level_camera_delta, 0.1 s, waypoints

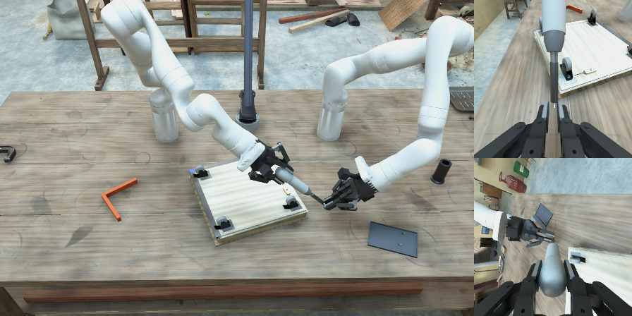R 130 821 803, 72 69 -2, -66 69 -30, 34. L 291 952 805, -73 68 -1, -2 0 100, 12. Camera 1812, 0 69 73, 100 0 0

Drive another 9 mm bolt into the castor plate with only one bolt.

R500499499500500500490 L500500500500500500499
